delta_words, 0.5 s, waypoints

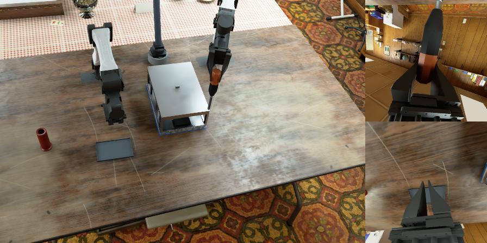R -185 1226 997, -1 100 0, 96 0 29, 11. L 218 998 1025, -13 33 -94, 99 0 -14, 34. Camera 2071, 7 78 63, 100 -9 0

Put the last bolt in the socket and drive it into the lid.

R down 1 near 1 tipaway 0 L down 2 tipaway 0 close 10
